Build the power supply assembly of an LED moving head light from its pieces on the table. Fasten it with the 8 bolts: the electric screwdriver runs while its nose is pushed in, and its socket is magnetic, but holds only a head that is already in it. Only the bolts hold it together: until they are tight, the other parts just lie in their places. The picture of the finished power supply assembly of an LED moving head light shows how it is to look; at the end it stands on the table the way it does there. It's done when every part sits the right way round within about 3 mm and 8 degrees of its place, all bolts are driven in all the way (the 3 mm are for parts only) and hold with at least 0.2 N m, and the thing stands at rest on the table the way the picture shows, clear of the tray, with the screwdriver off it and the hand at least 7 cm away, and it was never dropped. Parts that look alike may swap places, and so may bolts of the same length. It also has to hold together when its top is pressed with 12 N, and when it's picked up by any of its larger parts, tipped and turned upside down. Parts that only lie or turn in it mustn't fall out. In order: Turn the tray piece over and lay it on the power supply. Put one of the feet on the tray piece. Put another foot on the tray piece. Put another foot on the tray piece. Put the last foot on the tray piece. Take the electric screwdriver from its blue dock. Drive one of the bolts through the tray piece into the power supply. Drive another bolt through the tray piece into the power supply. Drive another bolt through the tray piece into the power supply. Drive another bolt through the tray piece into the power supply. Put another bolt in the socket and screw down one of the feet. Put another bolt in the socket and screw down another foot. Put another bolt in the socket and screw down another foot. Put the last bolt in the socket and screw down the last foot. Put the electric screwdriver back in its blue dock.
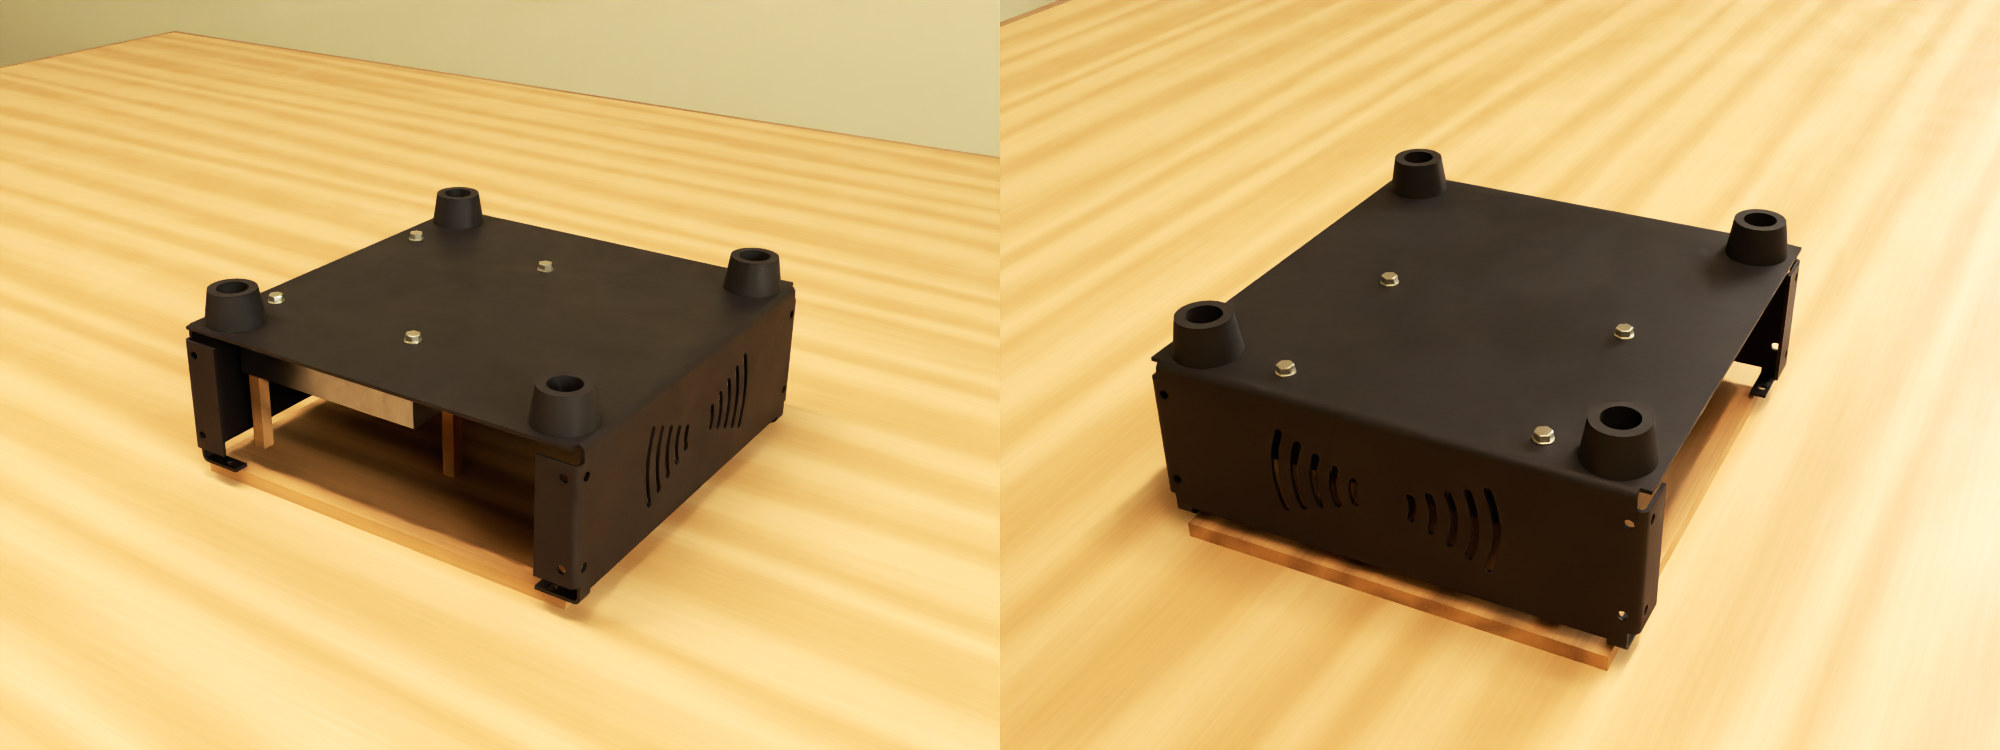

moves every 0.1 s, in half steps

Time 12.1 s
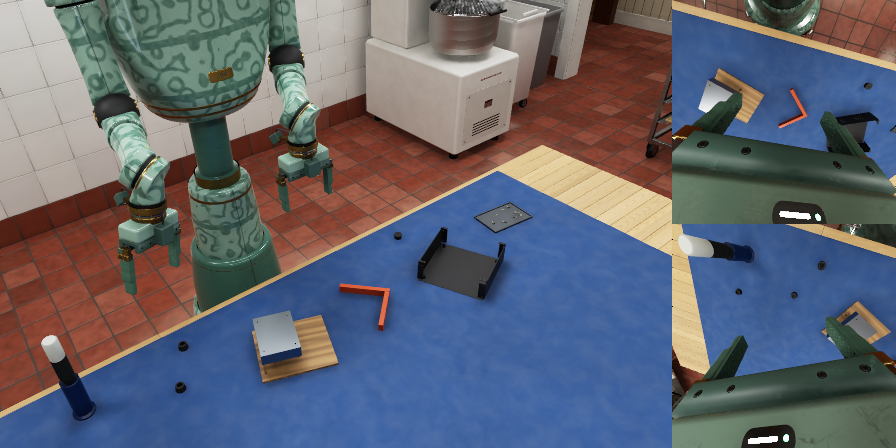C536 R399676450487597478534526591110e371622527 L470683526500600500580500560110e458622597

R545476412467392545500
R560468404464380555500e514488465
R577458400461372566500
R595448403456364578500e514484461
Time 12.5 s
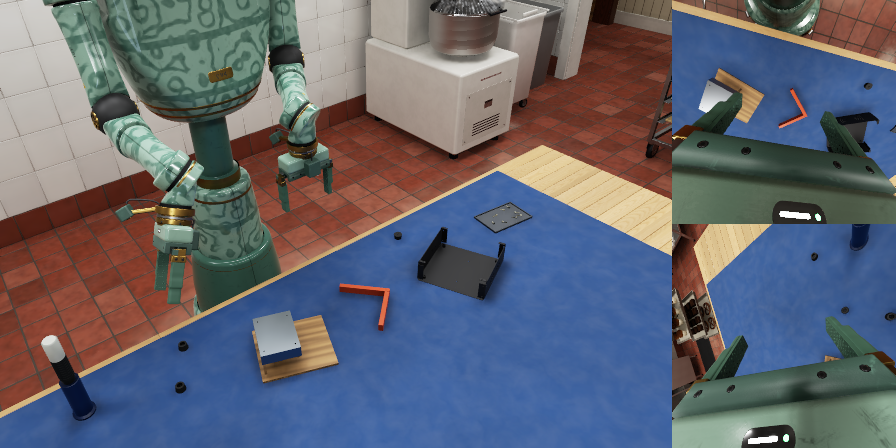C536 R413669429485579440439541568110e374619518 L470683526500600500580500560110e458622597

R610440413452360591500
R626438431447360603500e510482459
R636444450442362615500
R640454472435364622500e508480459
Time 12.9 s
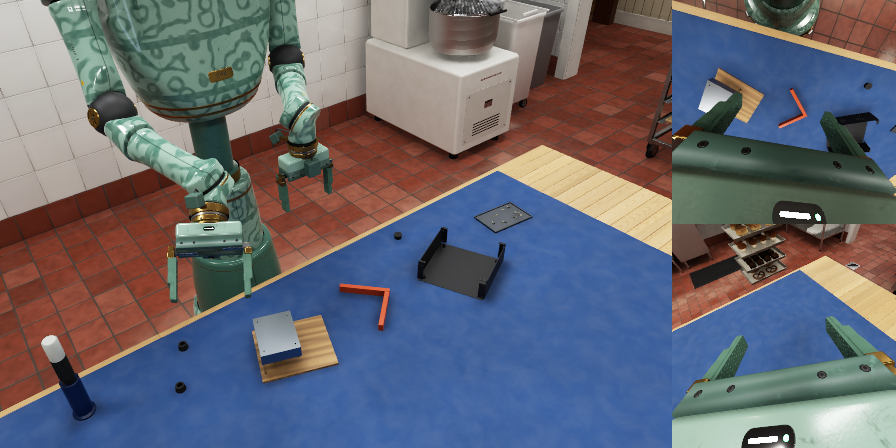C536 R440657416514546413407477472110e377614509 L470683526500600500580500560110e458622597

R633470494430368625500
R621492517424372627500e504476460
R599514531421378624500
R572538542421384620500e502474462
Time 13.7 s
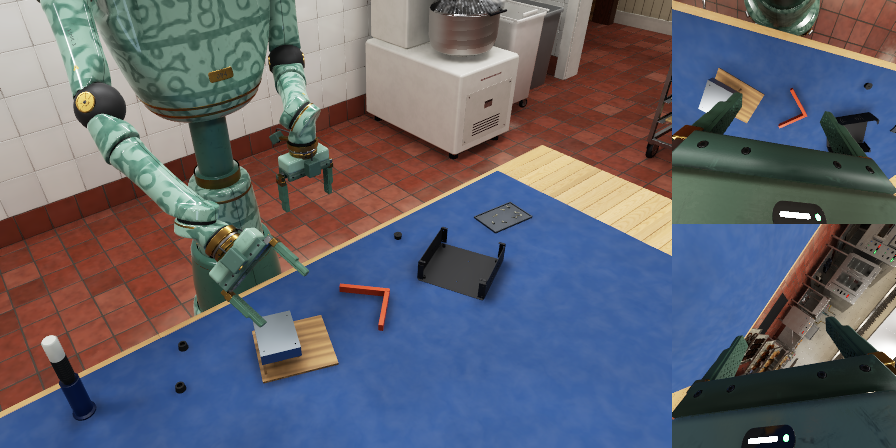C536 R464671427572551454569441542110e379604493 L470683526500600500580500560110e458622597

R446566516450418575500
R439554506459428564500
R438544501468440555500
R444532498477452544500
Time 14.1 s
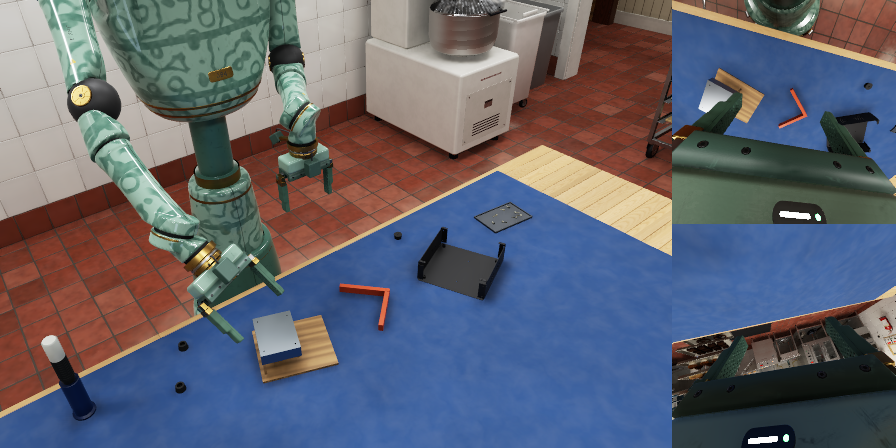C536 R452682428564571471552489585110e379600489 L470683526500600500580500560110e458622597

R454522497485466531500
R472512499492478519500
R486506499
R498500500500498502500
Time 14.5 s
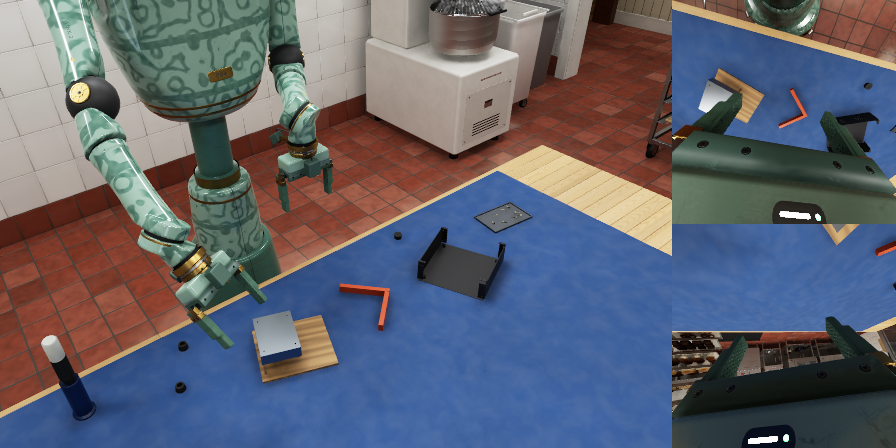C536 R446685428559577475540499592110e379599488 L470683526500600500580500560110e458622597

hold
hold
hold
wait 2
L500498500e522502504
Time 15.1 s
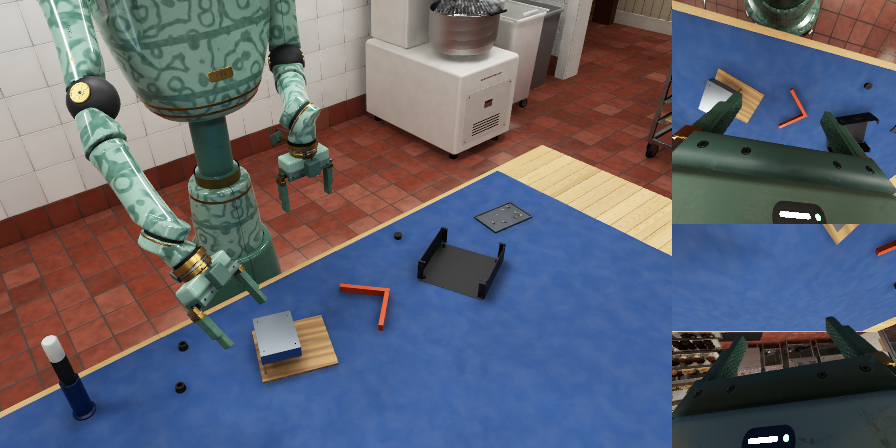C536 R446685428559577475540499591110e379598488 L470683526500600500580500560110e458622597

R500500502 Le554498506
Le576494506
Le582486503
Le583480497
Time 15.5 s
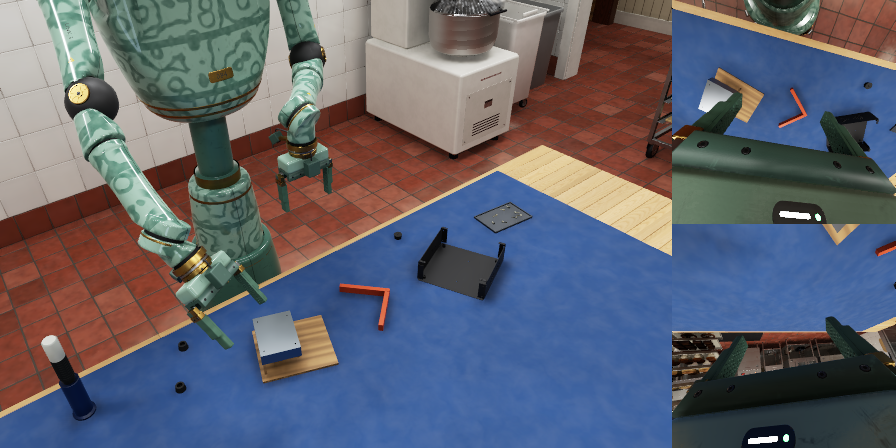C536 R446685428558577475540499591110e378599488 L470682526501600500580499560110e471621597

Le579474490
Le576470486
Le575464480
Le569460475
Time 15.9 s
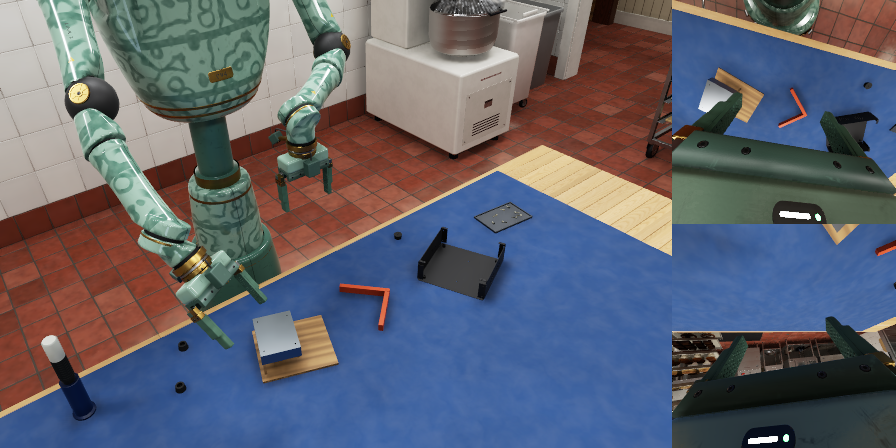C536 R446685428559577475540499591110e379599488 L470682526501600500580499560110e487615594

Le563456470
Le556454468
L500500502e539466476
hold
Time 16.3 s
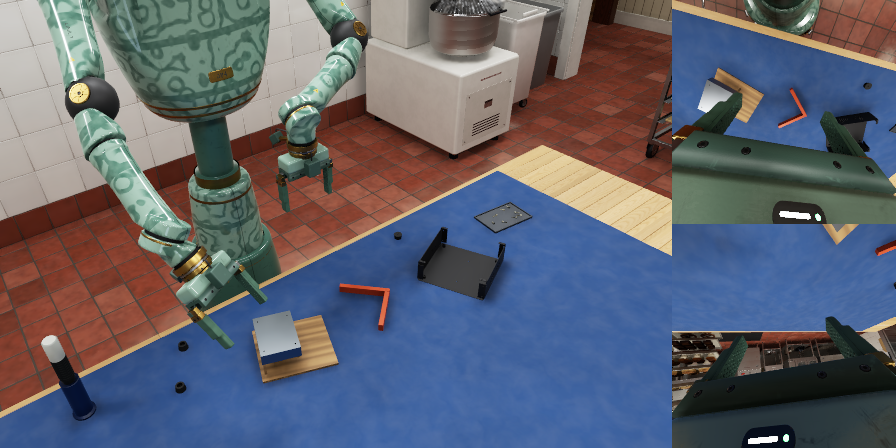C536 R446685428558577475540499591110e379599488 L470683526501600500580499560110e498606589

hold
hold
hold
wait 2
R500498500 L500498500
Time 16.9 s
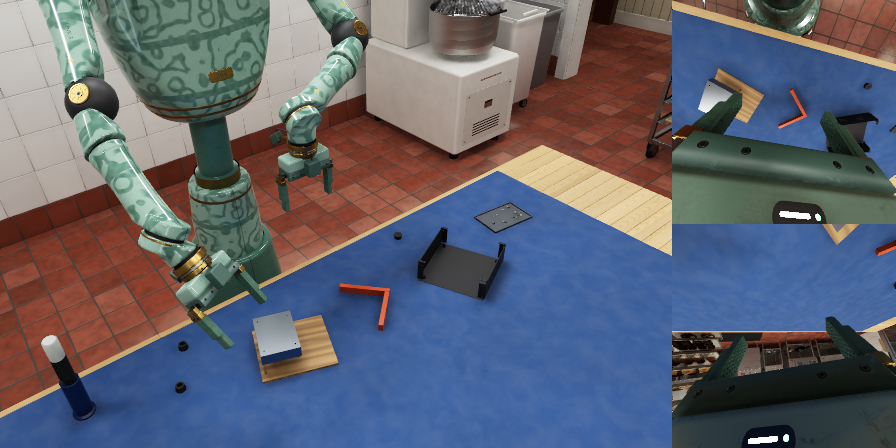C536 R446685428559577475540499591110e379599488 L470683526500600500580500560110e499606588

Re495496493
hold
Re485502490
R500498500e479506488
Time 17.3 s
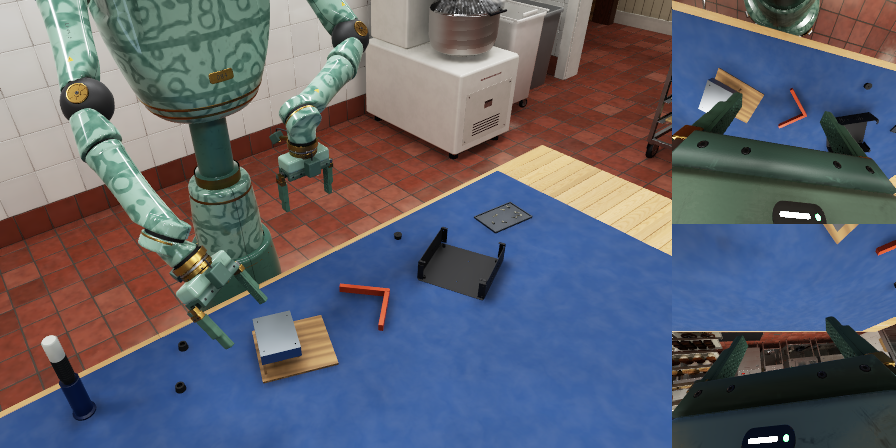C536 R446685428558577475540499591110e377599486 L470683526500600500580500560110e499607588

Re477508488
Re477506486
Re477506486
Re476506483 L500498502
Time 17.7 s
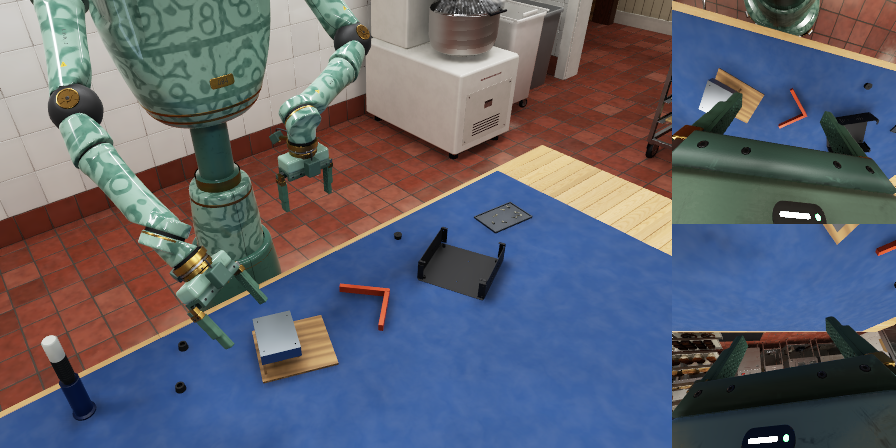C536 R447685428558577475541499591110e372600483 L470682526500600500580500560110e500609589

Re476506481
Re476506481
Re478506482 Le508518499
Re478506482 Le510518497
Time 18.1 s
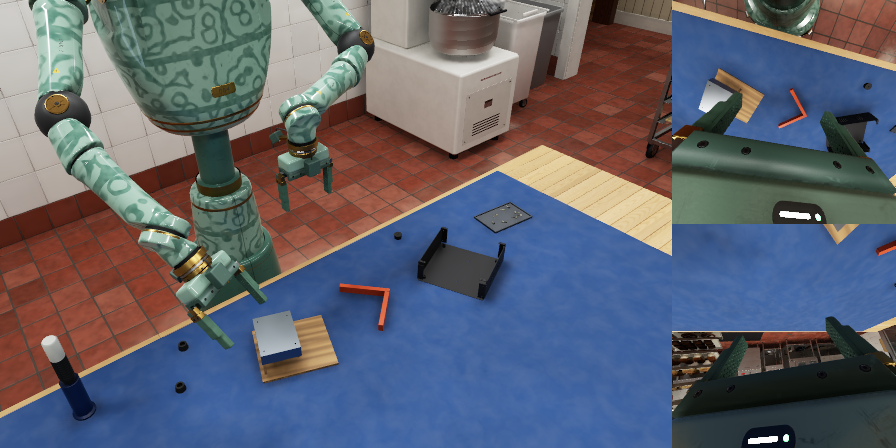C536 R446685428558577475541499591110e368601479 L470682526500600500580500560110e502613589

Re478508482 Le510520497
Re478510482 L500498500e510522497
Re478512484 Le512522497
Re478514484 Le513524495
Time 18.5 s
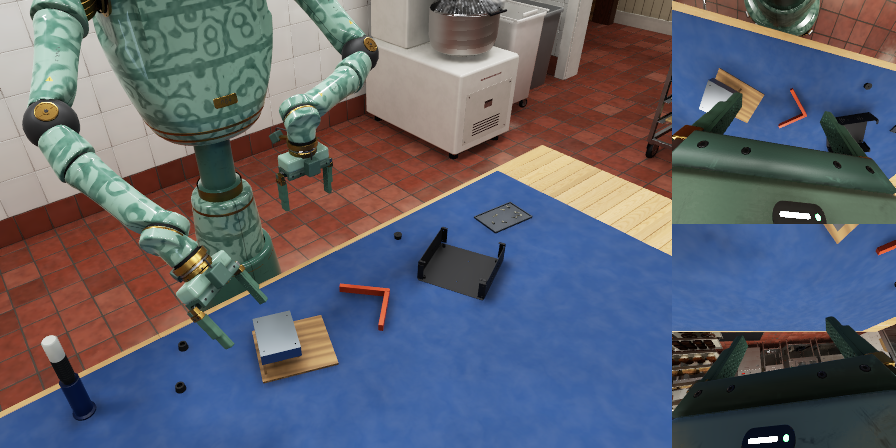C536 R446685428558577475541499591110e363604476 L470682526500600500580500560110e505617588

Re478516484 Le513524495
Re477516486 Le513524493
R500498502e479518486 Le515524494
Re479520488 Le515524492
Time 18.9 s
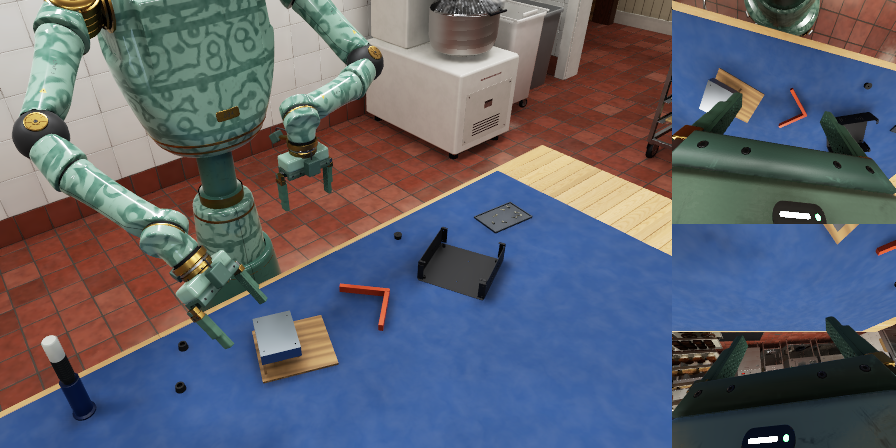C536 R446684428558577475541499591110e359607472 L470682526500600500580500560110e508622587

Re479522488 Le515526492
Re481524488 Le515526490
Re481524488 Le515526490
Re483524488 Le515524488
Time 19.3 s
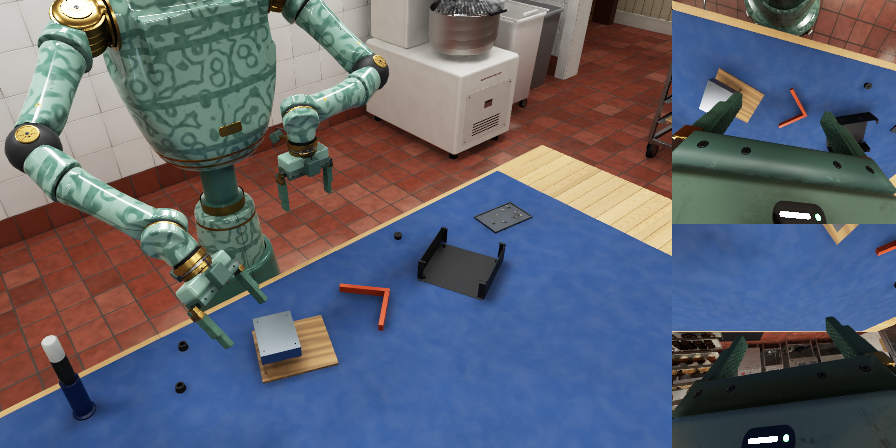C536 R446684428558577475541499591110e354612470 L470682526500600500580500560110e511628585

Re483524488 Le518522486
Re485526490 Le518520486
Re485526490 Le518520484
Re485528490 Le518520484
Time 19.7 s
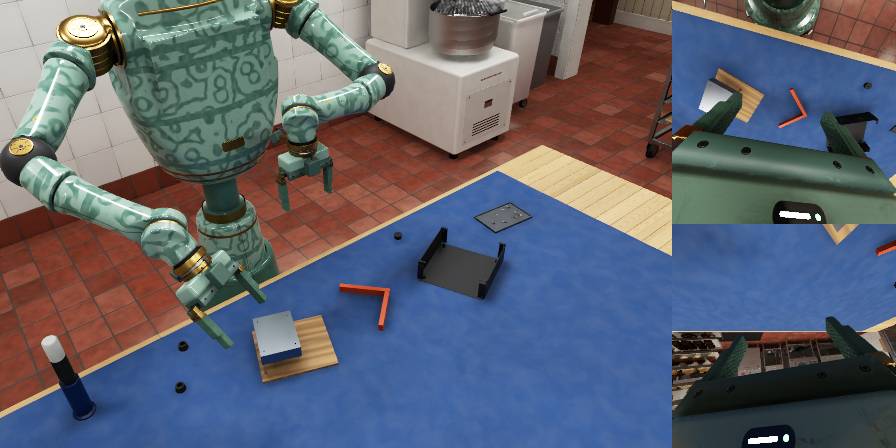C536 R446684428558577475540499591110e351618468 L470682526500600500580500560110e515632582

Re485528488 Le518520482
Re487526489 Le518518480
R500498500e487526489 Le518516480
Re489528489 Le518516480
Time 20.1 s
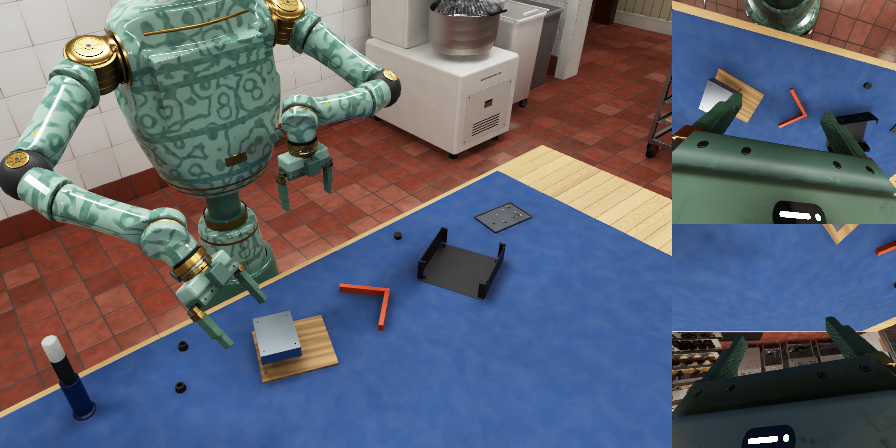C536 R446684428558577475540499591110e348623466 L470682526500600500580500560110e518636579

Re489528489 Le518514480
Re491528489 Le518512478
Re491528489 Le518512478
Re491528489 Le518512480
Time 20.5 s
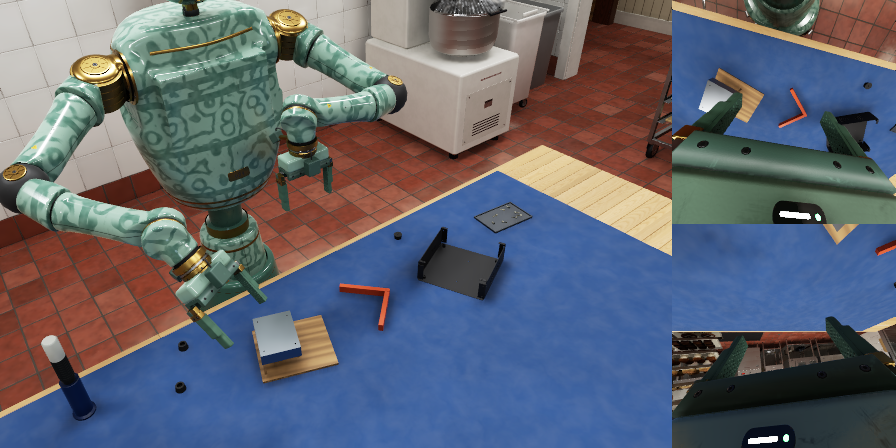C536 R446684428558577475540499591110e346629464 L470682526500600500580500560110e522639575

Re493528489 Le516510480
Re493528489 Le516508480
Re495528489 Le514508479
Re495526489 Le514508481
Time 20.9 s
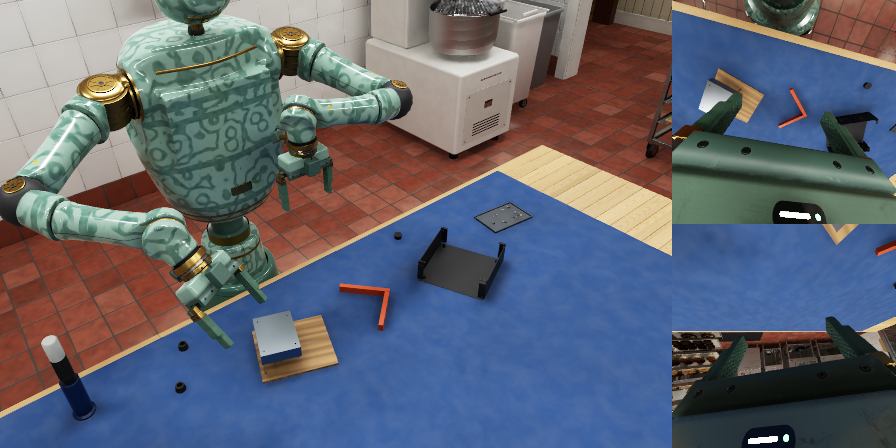C536 R446684428558577475540499591110e345635462 L470682526501600500580499560110e525641571

Re495524489 Le512506483
Re497524492
Re497524492 Le510504485
Re497522492
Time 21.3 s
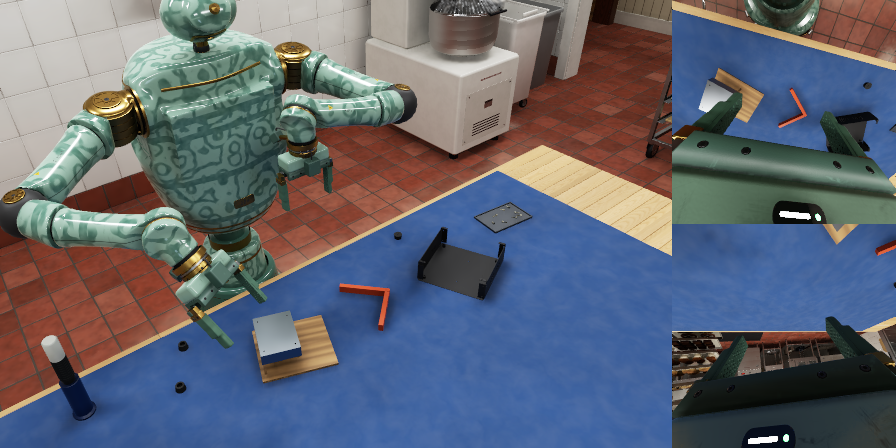C536 R446684428558577475540499591110e344640460 L470682526501600500580499560110e527642568

Re499522492
Re499522494 L500500500
hold
R500500502e499518494 Le505506490
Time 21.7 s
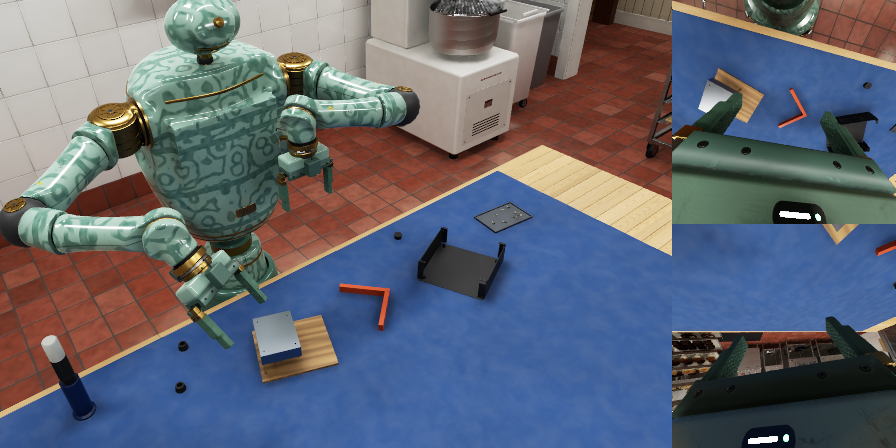C536 R446684428559577475540499591110e344644459 L471682526500600500580499560110e528642565

Re499520492
L500504502
Re501514494
R500498502
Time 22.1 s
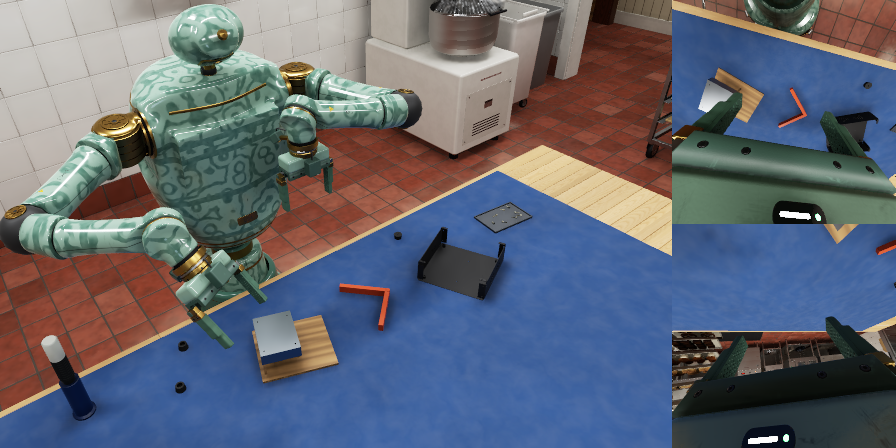C536 R446684428559577475540499591110e344648457 L471682526501600500580499560110e530643564

Re501518494
hold
hold
Re500508498
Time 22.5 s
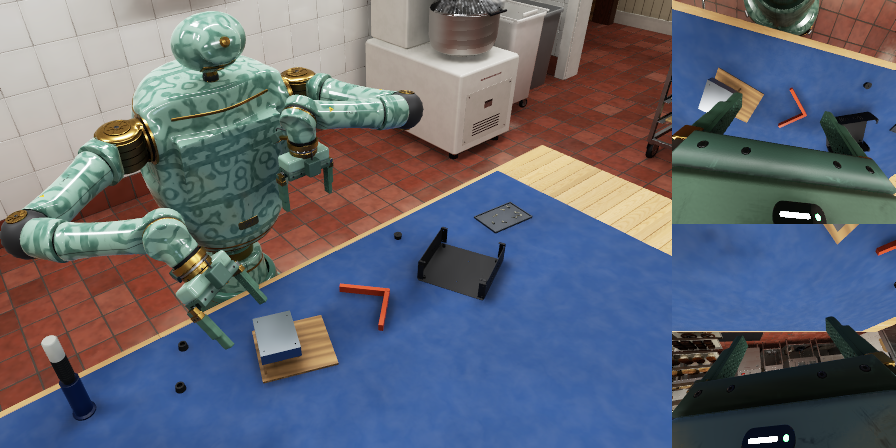C536 R446684428558577475540499591110e344650457 L471682526501600500580499560110e530643563

hold
R500504500 L500502500
hold
R500500502
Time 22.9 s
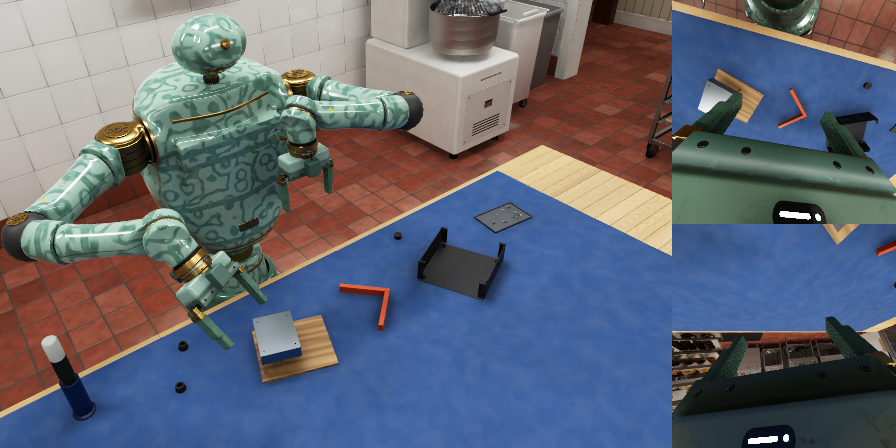C536 R446685428558577475540499591110e344651456 L471682526500600501580499560110e530644562

hold
hold
hold
hold
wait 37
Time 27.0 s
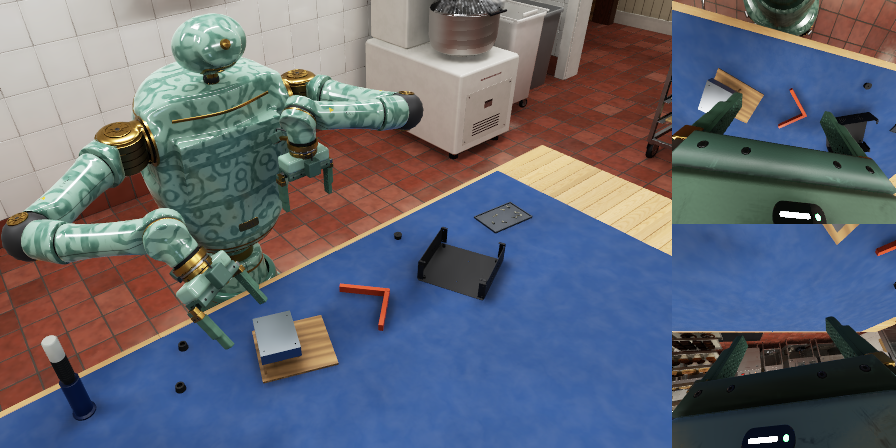C536 R446685428558577475540499592110e344651456 L471683526500600501580499560110e530644562

B500501500
B499505500
B497512500
B496521500
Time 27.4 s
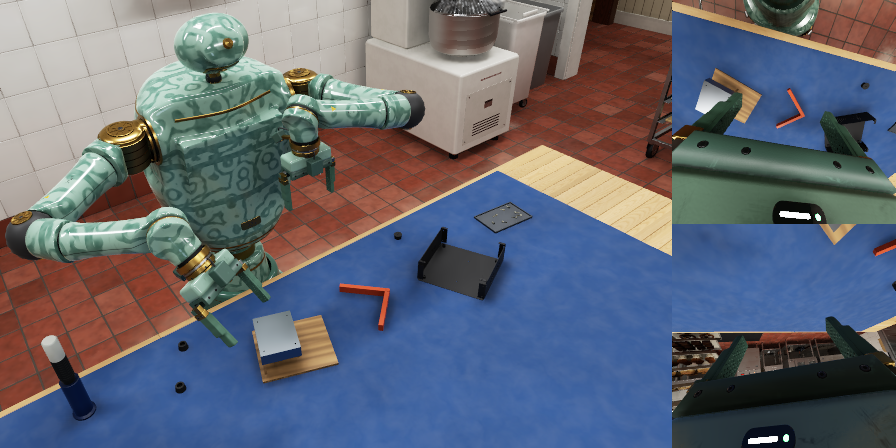C536 R448685430559577475540499592110e345651458 L473683528501600501580499560110e532644564

B495529500
B493535500
B492542500
B491547500
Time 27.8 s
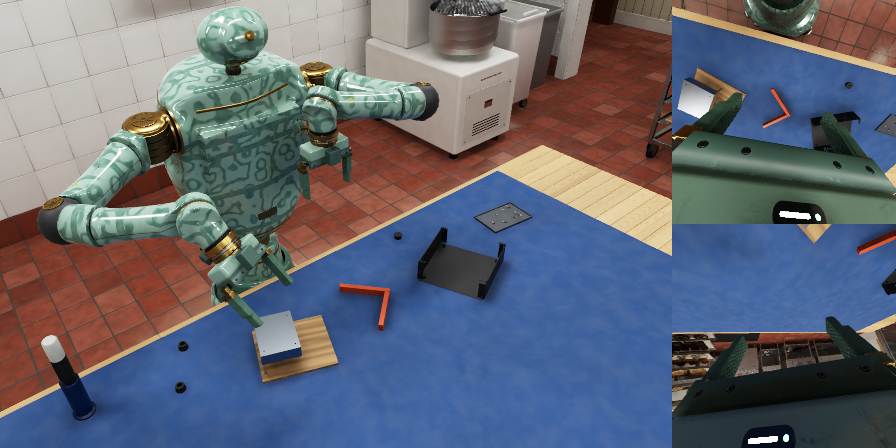C536 R460685442559577475540499592110e356651469 L484683540501600501580499560110e542644575

B490552500
B489556500
B489557499
B489558500
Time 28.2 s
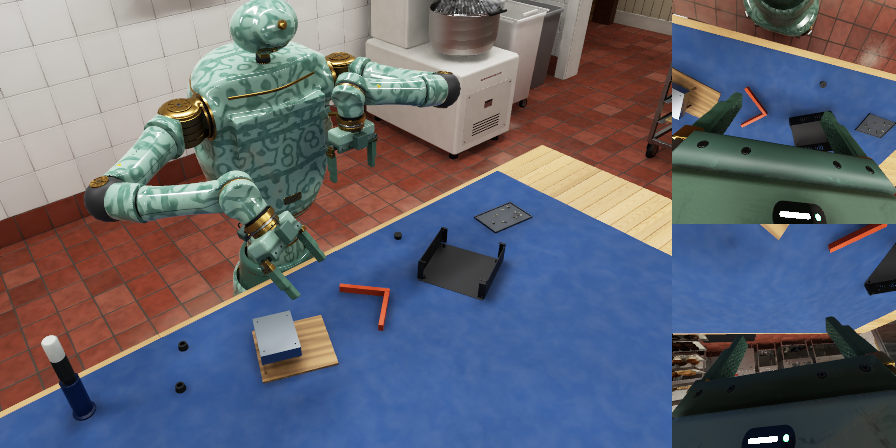C536 R476685460558577475540499591110e371651486 L500683558500600501580499559110e558644592

R498500500 B488559500
B488557500
B489554500
B491551500
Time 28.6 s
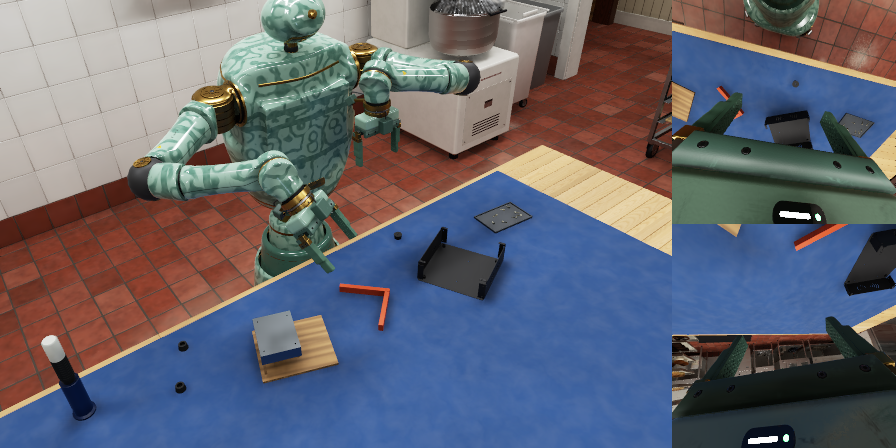C536 R492685478558577475540499591110e388651505 L517683576500600500580499560110e574644610

B492547500
B492540500
B493533500
B495527500
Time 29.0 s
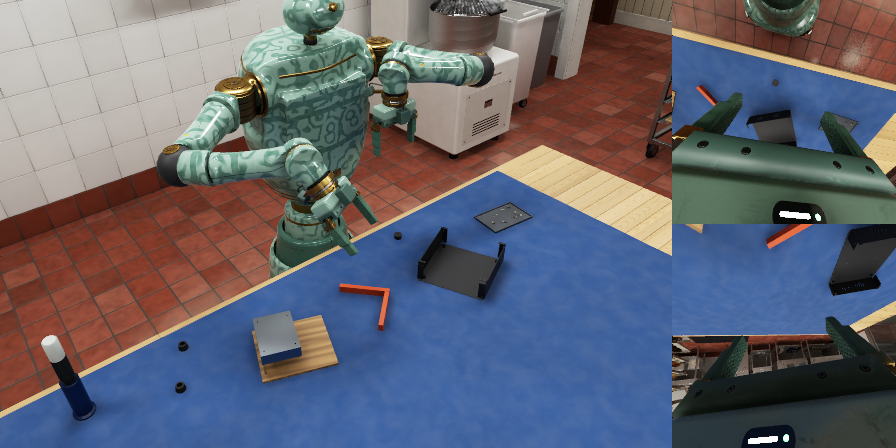C536 R504685490558577475540499591110e400651518 L528682588500600500580499560110e587644623

B496519500
B498511500
hold
hold
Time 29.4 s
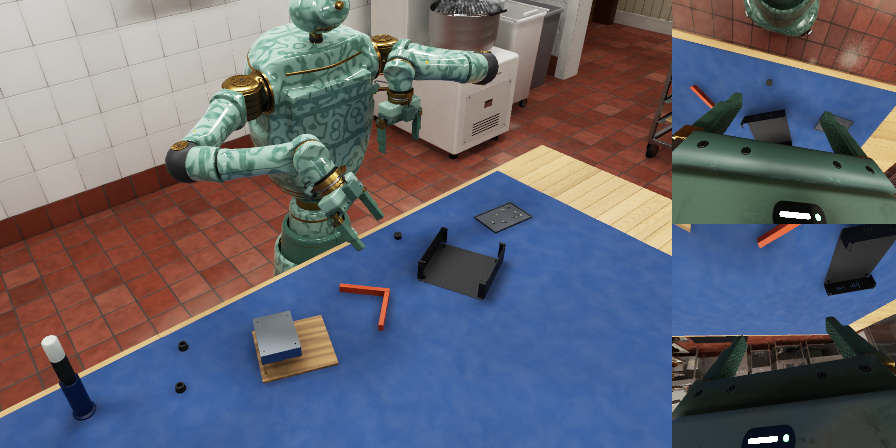C536 R506685493558577475540499591110e404651522 L531683591500600500580499559110e590644627

hold
hold
hold
hold
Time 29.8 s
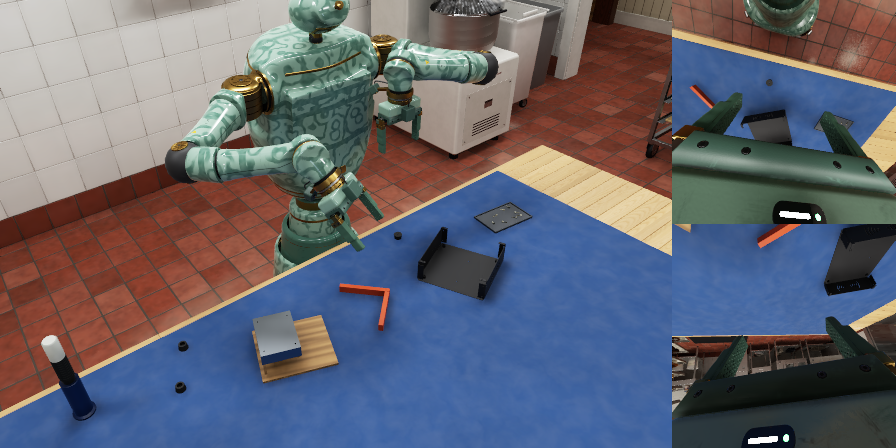C536 R506685493558577475540499591110e404651522 L531683591500600501580499560110e590644627

hold
hold
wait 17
R498496502 L504500502
R493490505 L512500505
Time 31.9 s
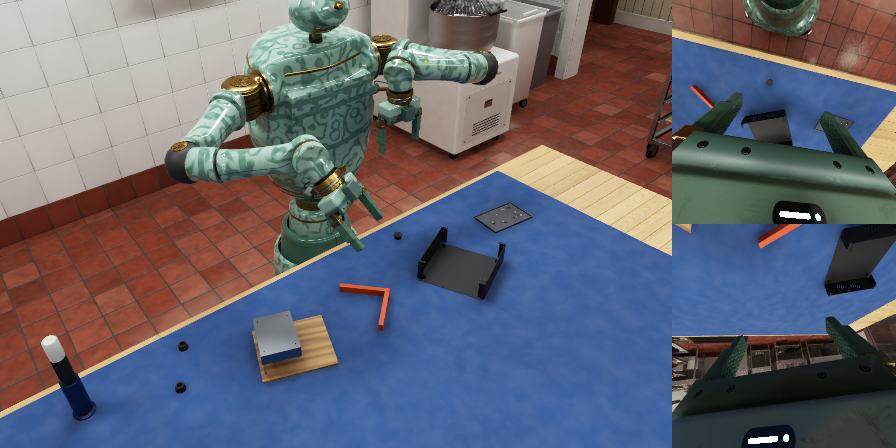C536 R506685493558577475540499591110e404651522 L531683591500600501580499560110e591644628

R494488515498498502493 L525502509
R503494528497494506500 L543504513
R519510544495488512491 L562506519
R538528556490478519500 L582510525
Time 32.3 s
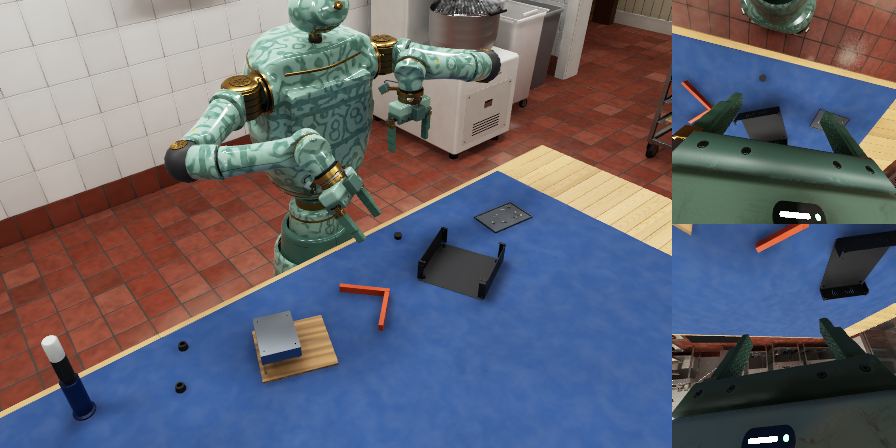C536 R507684499556579476536503593094e405650521 L539683594500600500580500560110e595646636

R552542562485468525490 L592512528
R556550564485460531500 L594512528
R554552564484454535490 L586510523
R553552566486448537500 L572508520e510518559
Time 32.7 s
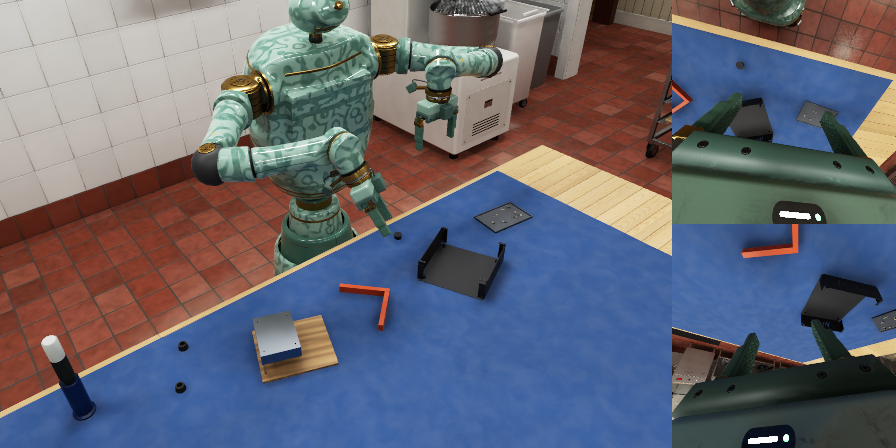C536 R518694512544588481506518598074e422651518 L559686599500600500580500559110e601649655

R553552568488444537491 L551506515
R555552568490440537500 L533504510
R553548566492440535490 L517502506
R553548568494440534500 L506500503
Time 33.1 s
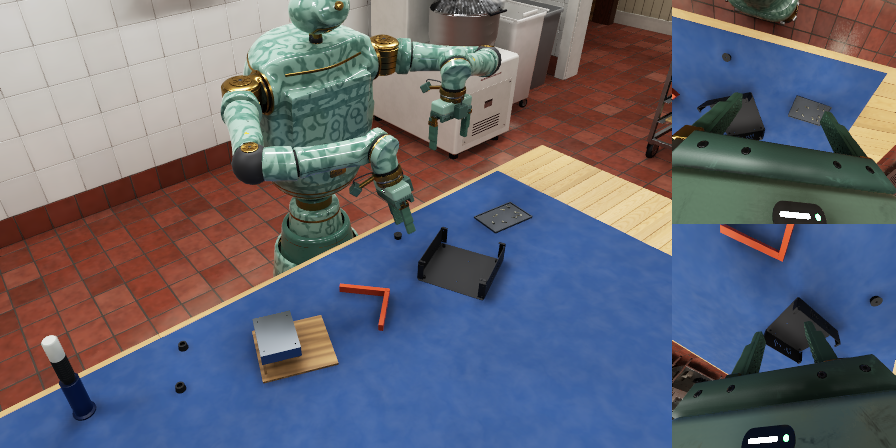C536 R530706526526596489459521589055e444653521 L567687601500600501580500559110e601652661

R553550568499442532491
R555548566501444528500
R554550564504450523491
R552550562504456519500
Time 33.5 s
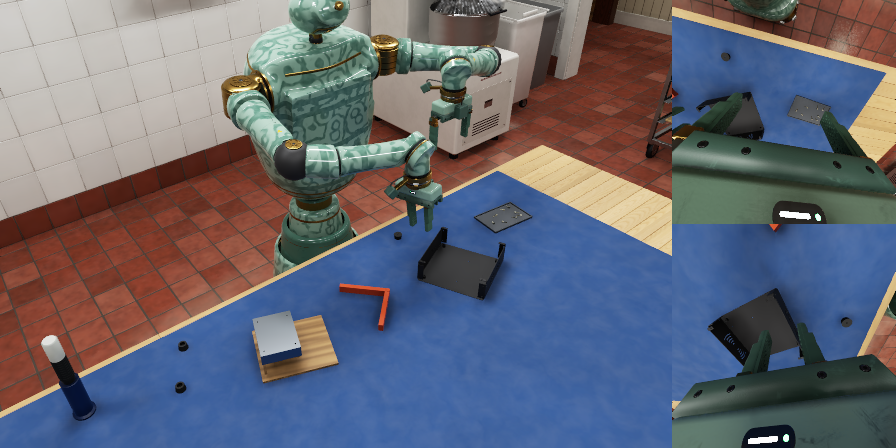C536 R542716540507600497424507564037e466657530 L567687601500600501580499559110e601651661

R543550551503466514493
R530548535501478508500
R516540520502490502500
R505528507
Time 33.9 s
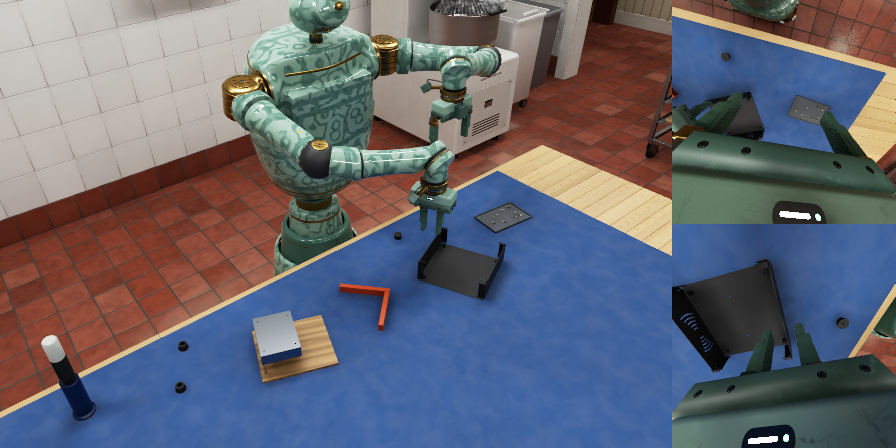C536 R549726548499600500413500549030e478663540 L567687601500600501580499559110e601651661

R500516500
hold
R498500500500500500500
hold
hold
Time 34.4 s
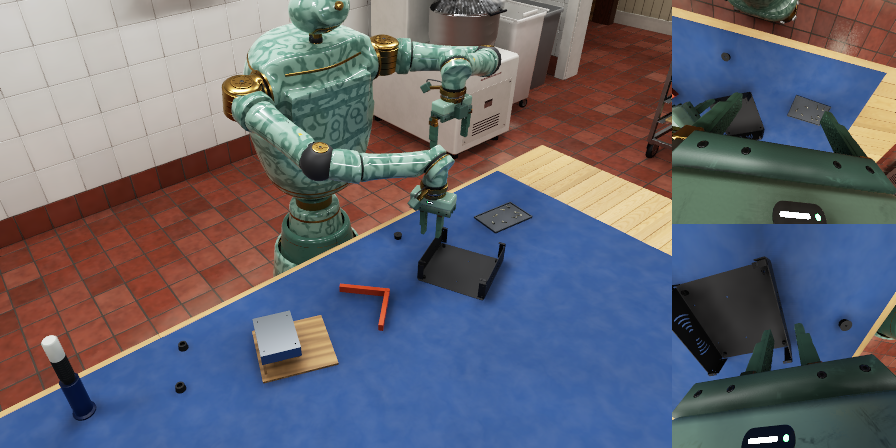C536 R549728548500600500413500549030e478664540 L567687601500600501580499559110e601651661

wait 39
R500502498
R500504496
R500512496
R500524496
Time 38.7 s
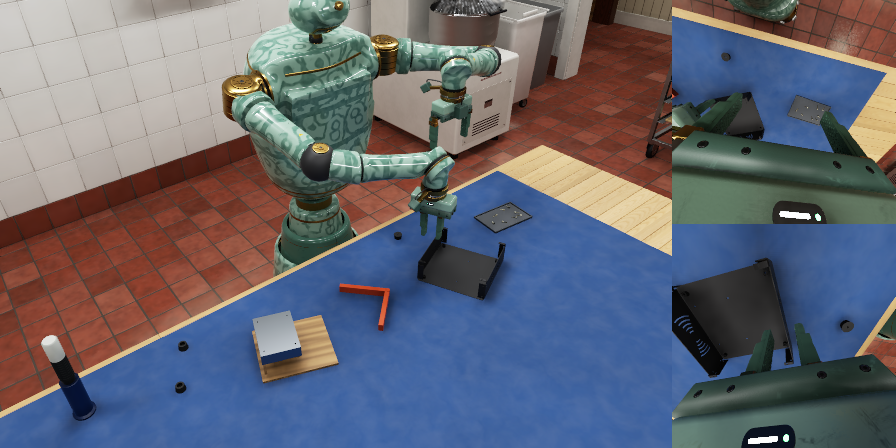C536 R549730547500600500413500549030e478665541 L567687601500600501580499559110e601651661

R500536496
R500546498
R500552500
R500554500
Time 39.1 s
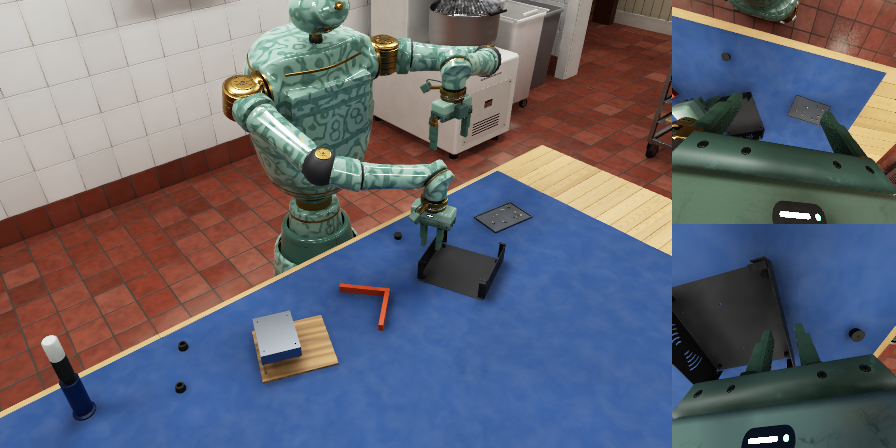C536 R549739546500600500413500549030e478670543 L567687601500600501580499559110e601651661

R498550500
R498538502
R500522500
R500510502
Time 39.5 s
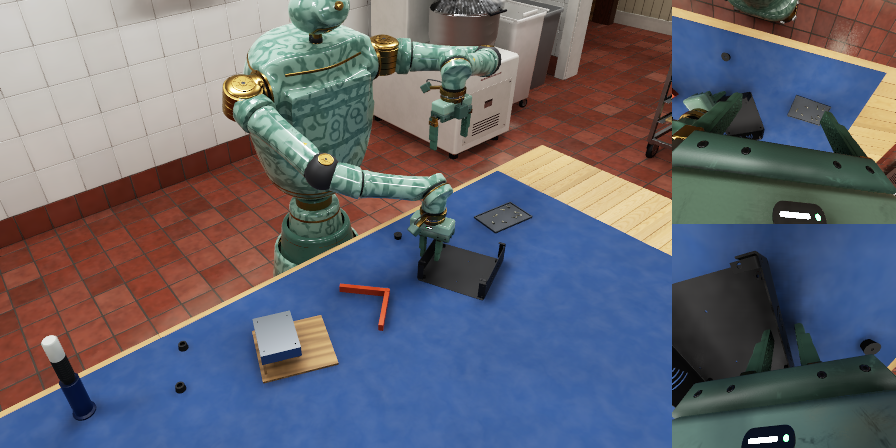C536 R549748547500600500413500549030e479675546 L567687601500600501580499559110e601651661

hold
hold
hold
R500498500500500500470
